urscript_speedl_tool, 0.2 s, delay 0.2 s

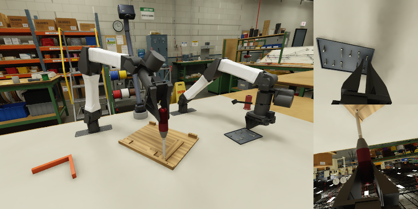R 12 210 460, 40 56 -72, 87 0 49, 35. L 453 371 654, 0 100 0, 93 0 38, 13. Camera 1161, -2 33 94, 100 5 0

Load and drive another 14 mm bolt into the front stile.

speedl(in_tool([0.000, 0.000, 0.000, 0.00, 0.00, 0.00]), a=5) # right
rq_move(170) # right
speedl(in_tool([-0.001, 0.001, 0.011, 0.00, 0.00, 0.00]), a=5) # left
rq_move(209) # left
